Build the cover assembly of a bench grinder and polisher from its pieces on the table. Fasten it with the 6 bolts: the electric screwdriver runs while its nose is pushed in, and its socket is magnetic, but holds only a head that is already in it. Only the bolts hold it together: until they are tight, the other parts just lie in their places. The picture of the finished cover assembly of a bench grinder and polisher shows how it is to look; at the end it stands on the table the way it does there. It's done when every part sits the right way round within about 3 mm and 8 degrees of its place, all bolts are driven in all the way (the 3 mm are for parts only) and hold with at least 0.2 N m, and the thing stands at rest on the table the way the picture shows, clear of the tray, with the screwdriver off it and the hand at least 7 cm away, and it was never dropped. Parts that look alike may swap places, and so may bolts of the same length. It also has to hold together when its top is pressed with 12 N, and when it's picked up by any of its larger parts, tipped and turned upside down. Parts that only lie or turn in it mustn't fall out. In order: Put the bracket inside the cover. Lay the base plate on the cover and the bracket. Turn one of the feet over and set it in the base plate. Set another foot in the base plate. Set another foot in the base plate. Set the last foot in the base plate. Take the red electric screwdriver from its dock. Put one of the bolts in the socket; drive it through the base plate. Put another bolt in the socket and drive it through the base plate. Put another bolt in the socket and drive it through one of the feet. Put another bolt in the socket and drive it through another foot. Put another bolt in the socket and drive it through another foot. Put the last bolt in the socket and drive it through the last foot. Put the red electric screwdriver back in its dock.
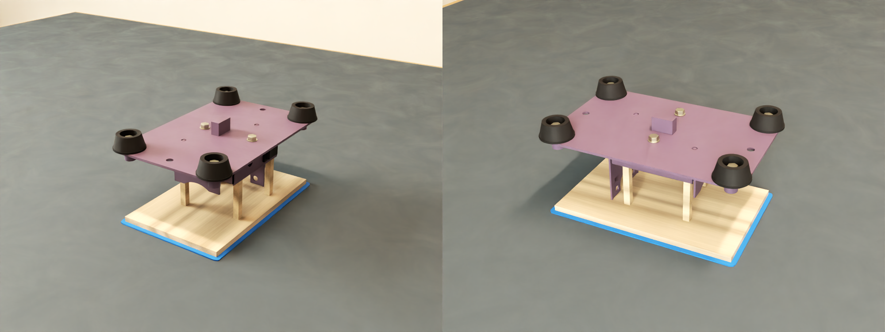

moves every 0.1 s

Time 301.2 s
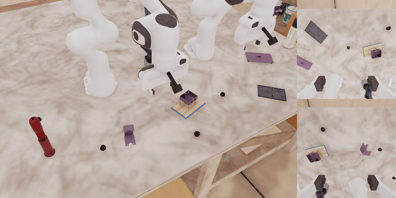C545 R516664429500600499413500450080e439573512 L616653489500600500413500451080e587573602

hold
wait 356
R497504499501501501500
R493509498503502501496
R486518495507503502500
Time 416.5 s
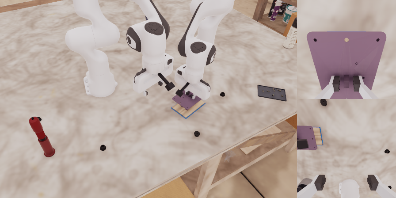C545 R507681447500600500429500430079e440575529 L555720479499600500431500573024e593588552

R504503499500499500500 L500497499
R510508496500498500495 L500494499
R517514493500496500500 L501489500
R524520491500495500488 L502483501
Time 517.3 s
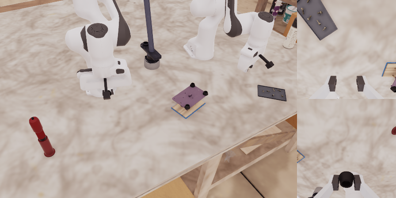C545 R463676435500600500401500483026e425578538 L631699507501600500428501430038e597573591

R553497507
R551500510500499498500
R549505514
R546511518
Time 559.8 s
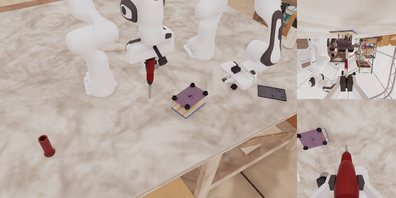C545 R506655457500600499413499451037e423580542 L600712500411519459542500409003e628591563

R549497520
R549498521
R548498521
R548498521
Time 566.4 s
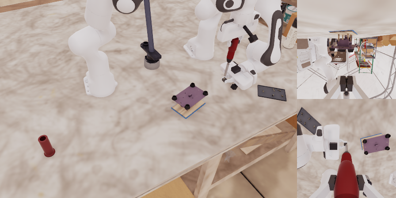C545 R600657500501600500413500451037e481590492 L600712500411519459542499409003e628591563

R500509500
R500508500
R500507500
R500505500
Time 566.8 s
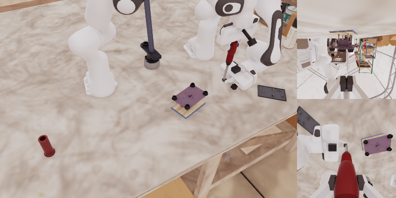C545 R600661500501600500413500451037e482590491 L600712500411519459542499409003e628591563

R500504500
R500503500
R500504500
L500498500
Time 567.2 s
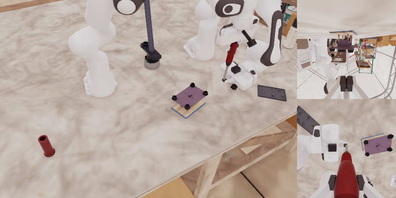C545 R600662500500600500413500451037e482591491 L600712500411519459542500409003e628591563

hold
hold
hold
hold
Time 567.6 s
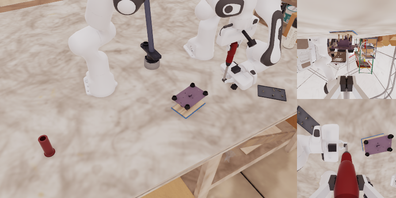C545 R600662500500600500413500451037e482591491 L600712500411519459542500409002e628591563

hold
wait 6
R499502499
R499501499
R500500500
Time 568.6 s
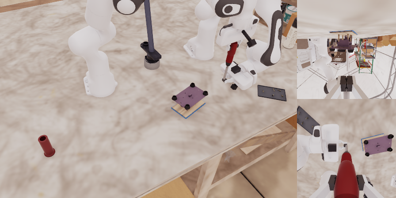C545 R600662500501600500413501451037e482590491 L600712500411519459542500409002e628591563

R500499500
R500498500
R500496500
R500496500
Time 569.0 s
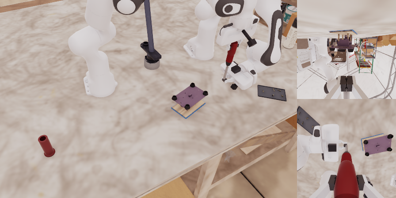C545 R600661500501600500413500451037e482590491 L600711500411518459542499409002e628591563

L500501500500500500514
R500497500 L500502500500500500507
hold
hold
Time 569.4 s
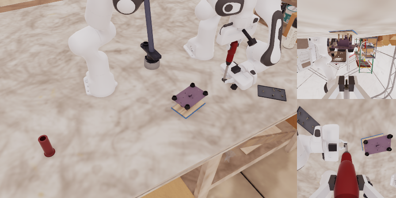C545 R600661500501600500413500451037e482590492 L600712500411518459542499409007e628591563

hold
R500497500
R500495500
R500491500
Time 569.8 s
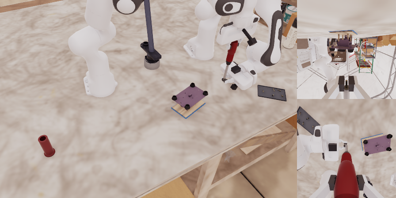C545 R600660500501600500413500451037e482590492 L600712500411518459542499409007e628591563

R500488500
R500486500
R500487500
R500491500
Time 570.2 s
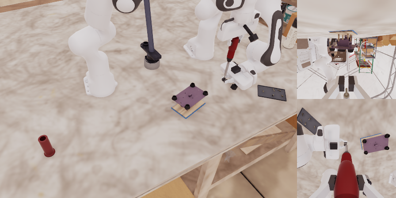C545 R600655500501600500413501451037e481589492 L600712500411518459542499409007e628591563

R500494500
hold
hold
hold
hold
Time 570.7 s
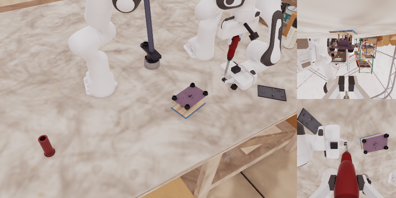C545 R600654500501600500413500451037e481589493 L600712499411518459542499409007e628591563

Re500496516 Le497499498
hold
hold
hold
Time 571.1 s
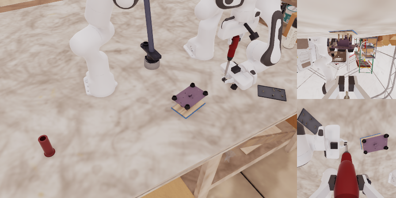C545 R600654500501600500413500451037e481588497 L600712499411518459542499409007e627591563

hold
hold
hold
hold
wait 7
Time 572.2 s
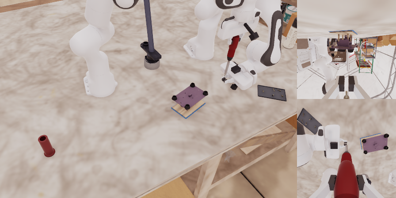C545 R600654500501600500413500451037e481588497 L600712500411518459542499409007e627591563

hold
hold
hold
hold
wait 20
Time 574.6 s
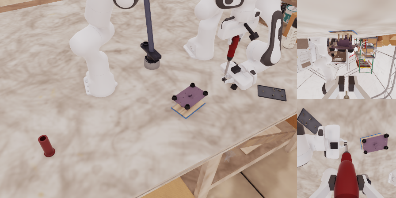C545 R600654500501600500413500451037e481588497 L600712500411518459542499409007e627591563

hold
R498499499 L501500501
R493498498 L504500502
R486498496 L509501504
R477498494 L515502506501500499500
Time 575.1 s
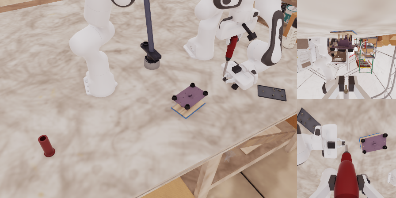C545 R597654499501600500413501451037e478586497 L602712500411518459542499409007e628591563

R468498491 L521503506503500497500
R460497488 L526504503506499493500
R455498487 L528505501509498490503
R455502487499500501500 L528506500511498488500
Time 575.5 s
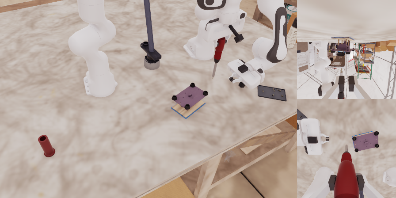C545 R581653494501600500413501451037e463578504 L613714502414530459544503410007e627590565

R455506488 L528506499512498487504
R455510488 L528506497512498486500
R455513488 L528506497511497486500
R454517487 L528507498511497486500
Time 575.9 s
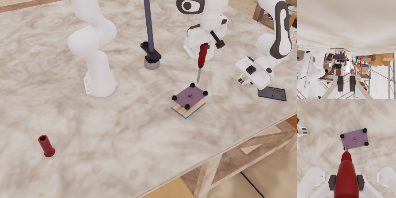C545 R561658488501600500413501450037e448574514 L625716502423552464548511413011e623587567

R461516489 L529507499512496486500
R475514493 L528506498511496486500
R489511497 L528506498511496485500
R497507498 L529506499511496485500
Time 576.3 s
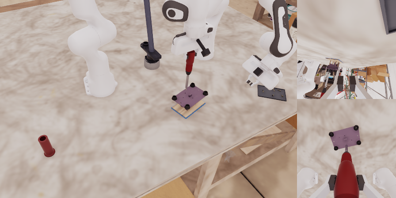C545 R549665485501600499413500451037e442573519 L638719501438572470556515418011e621586567

R500503499 L529506499510496485500
L528505499510495485500
L528505498510495485500
R500499501 L528505498509495485500
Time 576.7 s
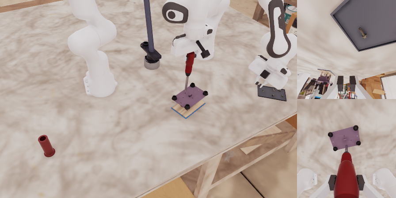C545 R549666485500600499413500451037e442573518 L651721501457588479565514425011e619586565

L528506499509495485500
R500499500 L528506499509495485500
L528507498509495485500
L528506499509494484500
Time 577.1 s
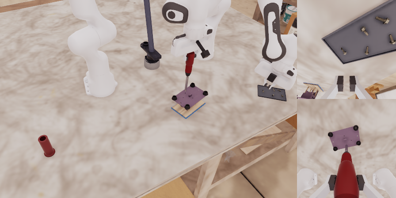C545 R549666485500600499413500451037e442573518 L663724501477597489573510432011e619588561

L526505499508495485500
L523504498506496487500
L518504499505496489500
L512503500504498493500
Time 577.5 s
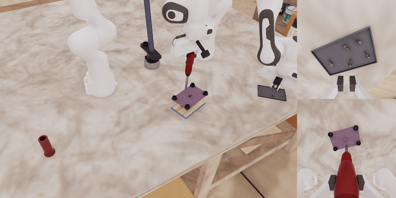C545 R549666485500600499413500451037e442573518 L673725501496600498579502439011e617591555

L507502500502499496500
hold
hold
hold
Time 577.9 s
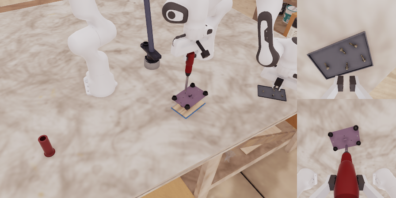C545 R549666485500600499413500451037e442573518 L675726501500600500580500440011e616592554

hold
hold
hold
hold
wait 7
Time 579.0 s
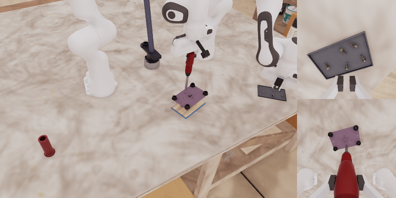C545 R549666485500600499413500451037e442573518 L675726501500600500580500440011e616592554

hold
hold
hold
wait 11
R500501500
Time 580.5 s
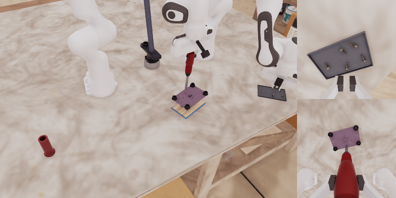C545 R549666485500600499413500451037e442573518 L675726501500600500580500440011e616592554

R500503500
R500506501
R501507501
R500507500
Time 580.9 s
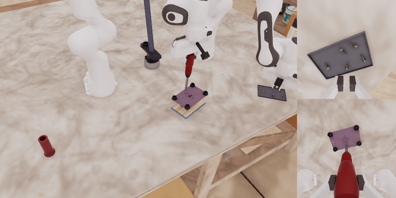C545 R549669485500600499413500451037e443573518 L675726501500600500580500440011e616592554

R500505500
R500504500
R500503500
hold
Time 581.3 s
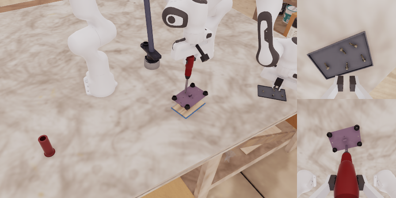C545 R549671485500600499413500451037e444573517 L675726501500600500580500440011e616592554

R500500500
hold
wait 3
R500499500
R500501500
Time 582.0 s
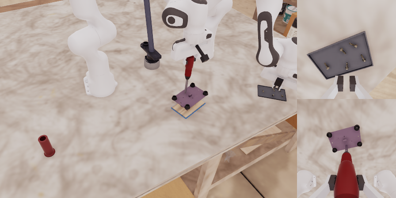C545 R549671485500600499413500451037e444573517 L675726501500600500580500440011e616592554

R500504500
R500505500
R500505500
R500505500
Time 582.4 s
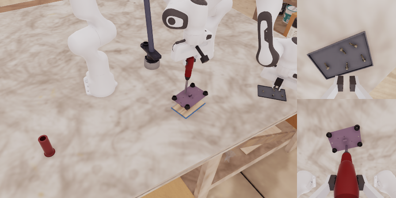C545 R549673485500600499413500451037e445574516 L675726501500600500580500440011e616592554

hold
R499504500
hold
hold
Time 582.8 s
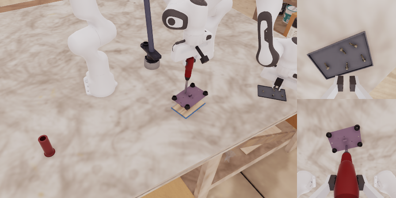C545 R549673485500600499413500451037e445574516 L675726501500600500580500440011e616592554

R500505500
hold
hold
hold
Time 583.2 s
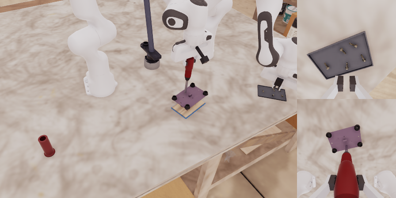C545 R549673485500600499413500451037e445574516 L675726501500600500580500440011e616592554

hold
hold
R499505501
hold
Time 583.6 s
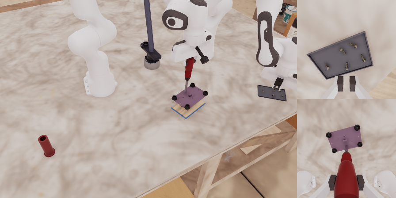C545 R549673485500600499413500451037e445574516 L675726501500600500580500440011e616592554

hold
R500504500
hold
hold
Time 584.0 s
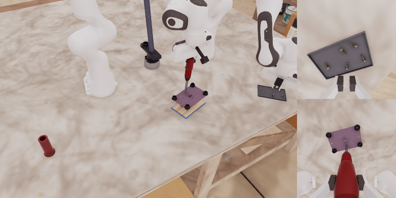C545 R550674485500600499413499451037e445574516 L675726501500600500580500440011e616592554

R499505500
hold
hold
hold
